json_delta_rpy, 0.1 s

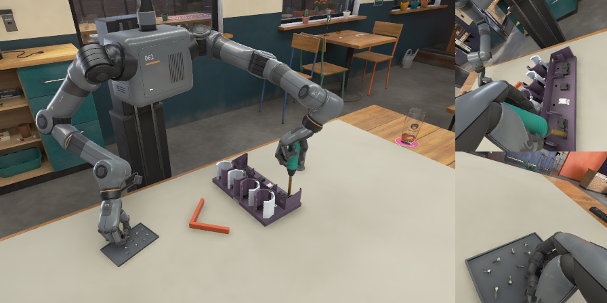R 340 -391 1, 18 18 -97, 52 -85 -6, 0, tips 17 39 107, 24 51 108, 6 44 71, -13 41 62. L 629 96 174, 15 -4 -99, 86 50 11, 28, tips 17 -25 123, 26 -71 125, 6 -69 124, -14 -43 56. Base. Camera 1042 -695 731, -57 64 -51, 75 66 -1

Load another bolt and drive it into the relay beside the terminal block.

{"right": {"position": {"x": -0.1, "y": -0.1, "z": 2.0}, "middle": {"middle_x": 0.0, "middle_y": 0.0, "middle_z": -1.1}}, "left": {"position": {"x": -0.1, "y": -0.2, "z": -0.5}, "grip": 0.13}}
